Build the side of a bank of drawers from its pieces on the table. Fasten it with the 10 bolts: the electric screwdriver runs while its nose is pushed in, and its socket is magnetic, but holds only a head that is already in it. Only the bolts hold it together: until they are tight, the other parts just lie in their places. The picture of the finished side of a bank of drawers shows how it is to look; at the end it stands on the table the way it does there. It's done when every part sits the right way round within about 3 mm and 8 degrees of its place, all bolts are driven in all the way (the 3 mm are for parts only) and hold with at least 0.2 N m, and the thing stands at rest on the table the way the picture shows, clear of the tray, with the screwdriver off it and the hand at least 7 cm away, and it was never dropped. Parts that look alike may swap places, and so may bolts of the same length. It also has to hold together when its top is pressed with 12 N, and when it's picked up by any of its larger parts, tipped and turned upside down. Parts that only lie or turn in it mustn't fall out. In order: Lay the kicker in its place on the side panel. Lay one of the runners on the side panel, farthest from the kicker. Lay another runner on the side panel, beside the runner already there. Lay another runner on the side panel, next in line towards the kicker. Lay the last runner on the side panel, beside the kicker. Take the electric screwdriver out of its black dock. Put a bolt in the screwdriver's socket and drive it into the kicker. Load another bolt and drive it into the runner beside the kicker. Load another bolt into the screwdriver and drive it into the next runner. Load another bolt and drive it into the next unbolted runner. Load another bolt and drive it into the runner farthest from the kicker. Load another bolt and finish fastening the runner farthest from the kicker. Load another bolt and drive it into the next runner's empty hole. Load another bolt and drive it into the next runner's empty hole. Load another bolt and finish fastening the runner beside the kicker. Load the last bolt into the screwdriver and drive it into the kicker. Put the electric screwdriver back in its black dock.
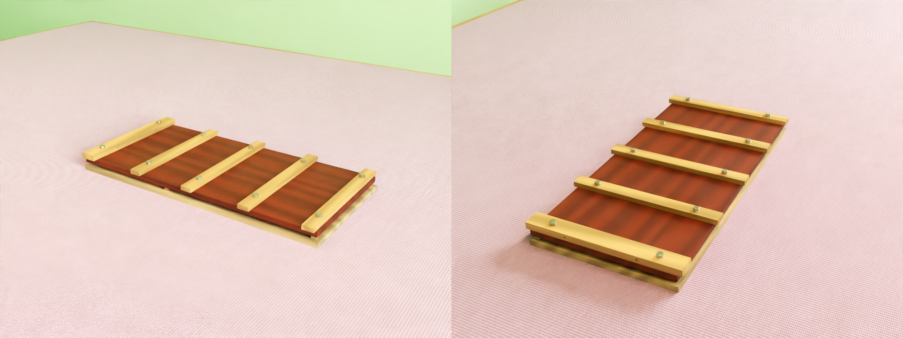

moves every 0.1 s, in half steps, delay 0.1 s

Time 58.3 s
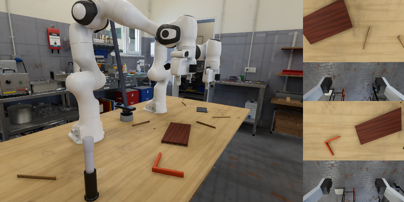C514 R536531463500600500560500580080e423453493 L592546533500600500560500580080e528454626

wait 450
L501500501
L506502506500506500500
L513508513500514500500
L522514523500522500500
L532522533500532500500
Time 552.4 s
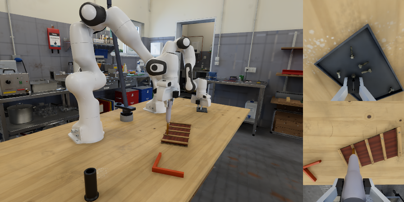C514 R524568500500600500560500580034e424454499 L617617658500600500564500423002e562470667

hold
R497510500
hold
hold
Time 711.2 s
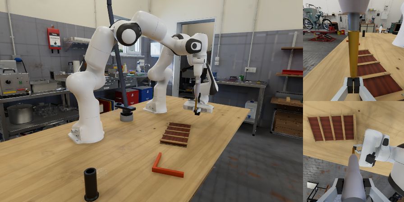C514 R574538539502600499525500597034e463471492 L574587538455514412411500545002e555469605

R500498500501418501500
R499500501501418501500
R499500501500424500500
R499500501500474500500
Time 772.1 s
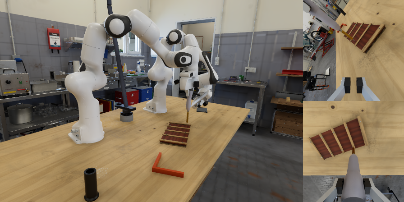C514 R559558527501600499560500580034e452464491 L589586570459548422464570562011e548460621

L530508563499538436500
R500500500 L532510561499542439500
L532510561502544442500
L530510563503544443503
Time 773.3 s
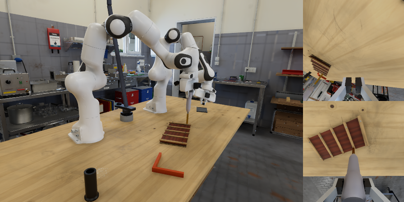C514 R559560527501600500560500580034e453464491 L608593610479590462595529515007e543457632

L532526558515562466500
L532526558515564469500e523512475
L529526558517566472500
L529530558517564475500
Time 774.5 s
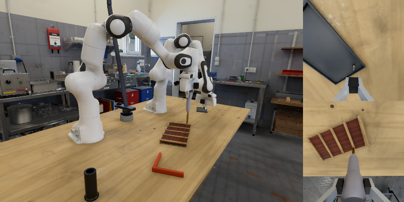C514 R559560527501600500560500580034e453464491 L622611638500600500560500420000e561466621

hold
L500502500
hold
hold
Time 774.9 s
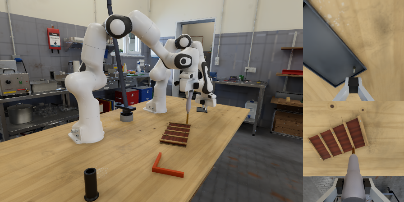C514 R559560527501600500560500580034e453464491 L622612638500600500560500420000e563468621

hold
hold
hold
hold
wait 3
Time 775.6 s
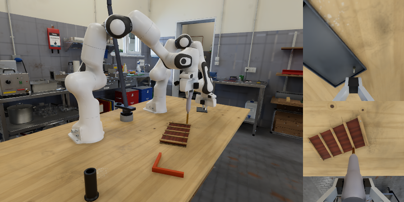C514 R559560527501600500560500580034e453464491 L622612638500600500560500420000e563468621

hold
hold
hold
hold
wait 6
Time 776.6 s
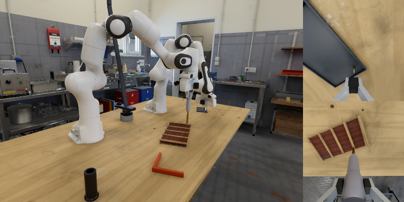C514 R559560527501600500560500580034e453464491 L622612638500600500560500420000e563468621

hold
hold
hold
hold
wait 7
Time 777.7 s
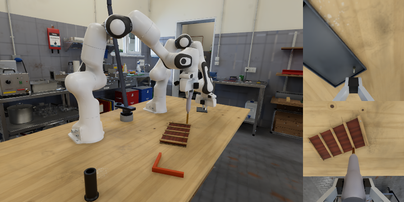C514 R559560527501600500560500580034e453464491 L622612638500600500560500420000e563468621

hold
hold
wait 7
R500504500 L504504501
R501512499 L508508503
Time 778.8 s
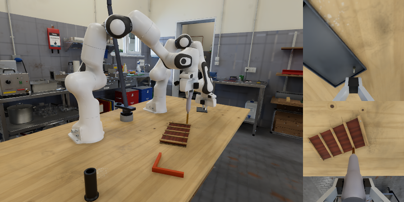C514 R559560527501600500560500580034e453464491 L622612638500600500560500420000e563468621

R500518500 L510512502
R499518499 L510510502
R497514500 L506508500
R499510499 L503506500
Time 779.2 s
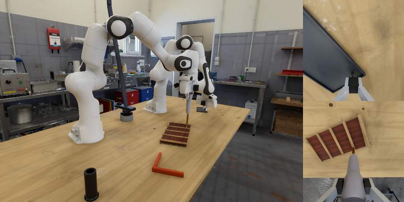C514 R559563527501600499560500580034e454465490 L624614639500600500560500420000e565469620

R501508501 L501506499
R500510500 L500504500
R499508501 L500502500
R499504501 L500502503
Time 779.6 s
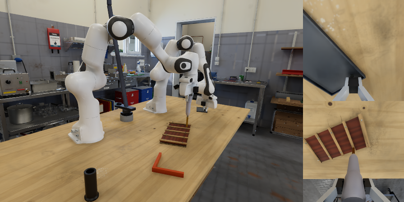C514 R559566527501600500560500580034e456466490 L624615638500600500560500420000e566470620

L500504508
L500502517
L501502521
L504502521
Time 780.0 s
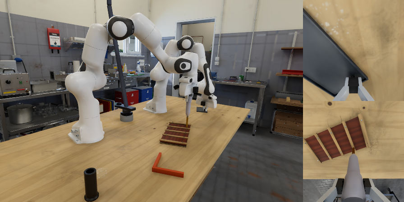C514 R559566527501600499560500580034e456466490 L624615641500600500560500420000e567470621

L503502511
L500500506
L499492501
L499484499500500500514
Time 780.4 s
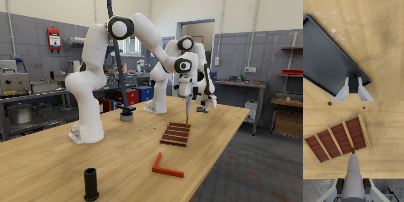C514 R559566527501600499560500580034e456466490 L624615643500600500560500420000e567471622

L494482491500500500508
L489488486
hold
L497500497
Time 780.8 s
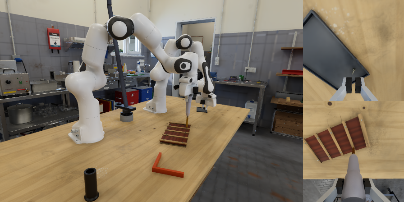C514 R559566527501600499560500580034e456466490 L623612641500600500560500420006e564468622

hold
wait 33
R500502500 L500500500500502500500
R500504500 L500502500500512500500
R499510499 L499506501500522500500e506504497
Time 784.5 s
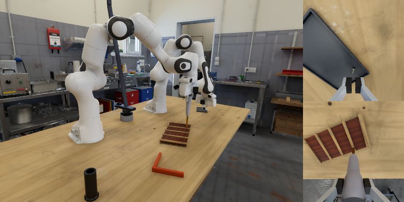C514 R559566527501600499560500580034e456466490 L623612641500600500559500419006e564468622

R497514500 L499512501500530500500
R497514500 L499514501500530500500
R499512501 L499514501500520500500
R499512499 L500510500
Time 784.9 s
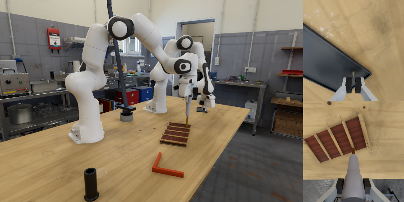C514 R558567527502600499560500580034e456466490 L623615641500600500541500409006e566469623

L500508500
R497512500 L499506501
hold
L499504501
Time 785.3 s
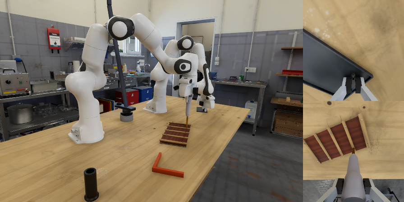C514 R558567527502600499560499580034e456466490 L622616642500600500540500408006e567470623

hold
hold
hold
L500500500500500500494
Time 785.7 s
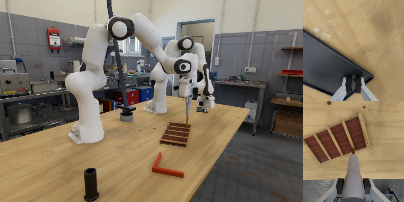C514 R558567527502600499560499580034e456466490 L622617642500600500540500408006e568471623

hold
hold
hold
hold
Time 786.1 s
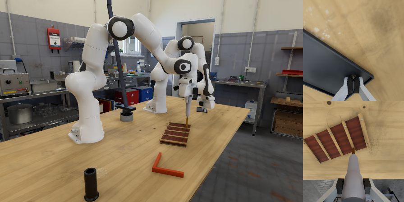C514 R558567527502600499560499580034e456466490 L622617642500600500540500408002e568471623

R500510500
hold
R499510499
hold
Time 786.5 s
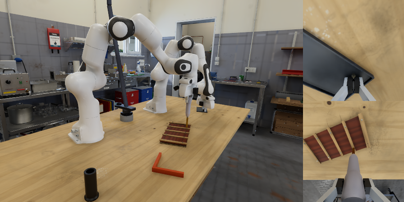C514 R559568527501600499560500580034e456466490 L622617642500600500540500408002e568471623

R499510499
hold
R499512501
hold
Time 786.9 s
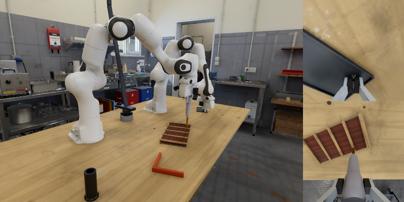C514 R559568527501600500560499580034e456466490 L622617642500600500540500408002e568471623

hold
R499512499
hold
R499512499
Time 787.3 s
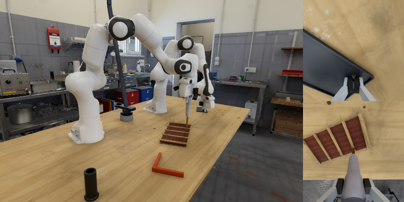C514 R559568527501600499560500580034e456466490 L622617642500600500540500408002e568471623

R499512499
hold
R499512499
hold
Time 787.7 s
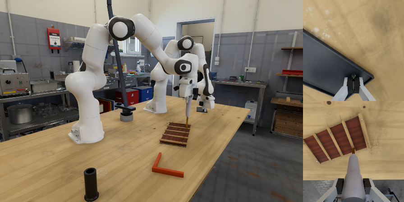C514 R559568527501600500560500580034e457466490 L622617642500600500540500408002e568471623

hold
hold
hold
hold
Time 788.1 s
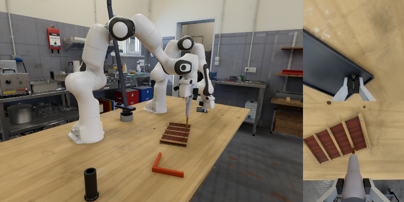C514 R559568527501600500560500580034e457466490 L622617642500600500540500408002e568471623

R497512500
hold
hold
hold
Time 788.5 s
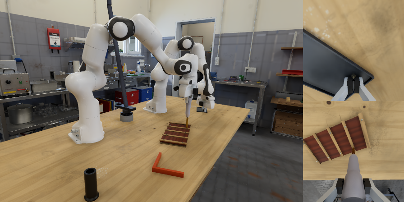C514 R559568527502600499560500580034e457466490 L622617642500600500540500408002e568471623

hold
hold
hold
hold
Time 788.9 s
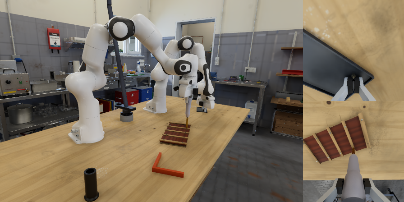C514 R559568527502600499560499580034e457466490 L622617642500600500540500408002e568471623

hold
hold
hold
hold
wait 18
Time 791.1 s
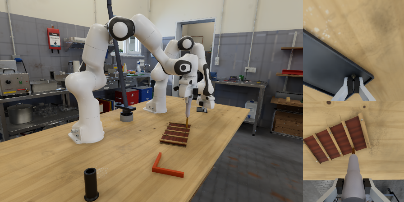C514 R559568527502600499560500580034e457466490 L622617642500600500540500408002e568471623

hold
hold
hold
hold
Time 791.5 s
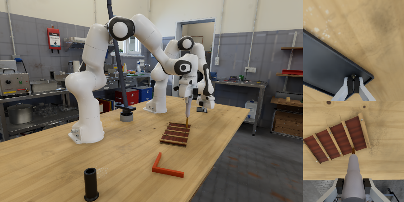C514 R559568527502600499560500580034e457466490 L622617642500600500540500408002e568471623

hold
L500500500500500500514
L500500500500500500506
hold
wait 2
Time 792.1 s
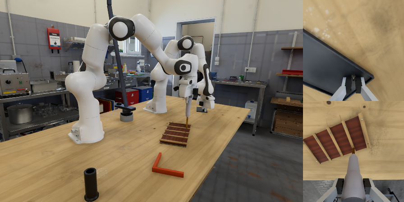C514 R559568527502600499560500580034e457466490 L622617642500600500540500408005e568471623

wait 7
L500500500500500500495
hold
hold
hold
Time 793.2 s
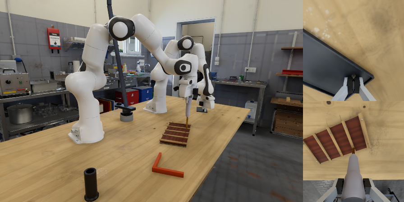C514 R559568527502600499560500580034e457466490 L622617642500600500540500408002e568471623

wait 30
R500504500 L499494499
R501498501499500501500 L499488499
R510498513491500506500 L500478497500498500500
R519502526486500511500 L499470493499492501500
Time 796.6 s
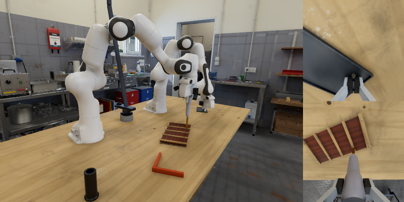C514 R559568527501600499560500580034e457466490 L622616641500600500540500408002e567470623

R525506534481498515500 L495464483496482504500
R526506536481500515500 L490462476491474508500
R526508538480500514500 L485462467487462510500
R528508537480498514500 L482462459487452513500
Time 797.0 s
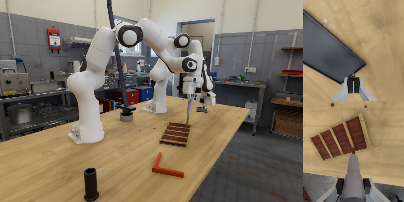C514 R563568533490598485559518578034e467474495 L621608638498600497551499414002e559465624

R526510536481498513500 L478466449484444518500
R524508530483500511500 L475470443483438522500
R519504526489500508500 L474472442484436524500
R514496517493500504500 L472474440484436527500
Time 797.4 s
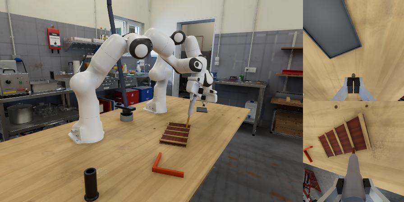C514 R568570540479593470556537574034e477487504 L616601628490598483582499442002e551460628

R506478506499500499500 L472476440487436530500
R499464501504500496500 L472476440487436532500
R500460497507500496500 L470476440488438534500
R501466499509500494500 L468478439488440537500
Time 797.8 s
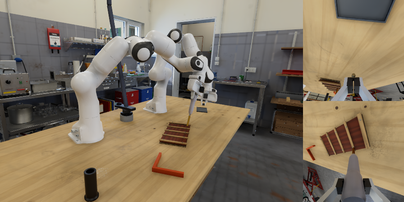C514 R570566542479593469556538574034e478488506 L610596615482593468598515487002e545457631

R504454499513500490500 L471482439491442539500
R507432496517500486500 L474482439492442544500
R510414493523500483500 L472482437494444545500
R510408490526500483500 L472484437495446547500
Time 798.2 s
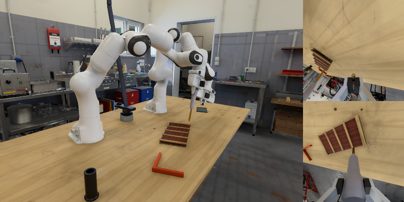C514 R571556542486596478558527577034e473481502 L604592602474584452586543528002e543457632

R510412487524500482500 L472488440495448549500
R511426489521500485500 L472490440497450551500
R509448489516502490500 L472490437498452552500
R506466492509502494500 L472490437498454555500
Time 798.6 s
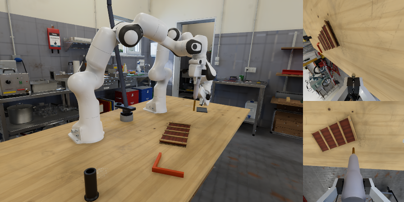C514 R573539540498600495560505580034e464471497 L598589589467572439548569555002e543457630

R503484497504500496500 L471492439501458558500
L472494440502460559500
L474496439502462559500
L474496439502464562500
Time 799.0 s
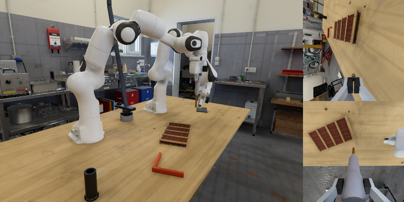C514 R574535538502600499560500580034e462470495 L591587576461558428496577564002e545458626

L472496437503468564500e517516461
L472500437505470565500
L472504437505472565500
R500498500 L472504437503476567500
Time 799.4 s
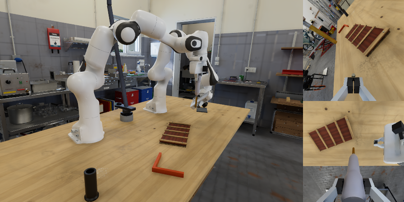C514 R574535538501600499560500580034e462470495 L585586563457541419446560559002e549461618

L472504437505480565500
L474504439506482561500
L475504443505486551500
L475504449502490540500
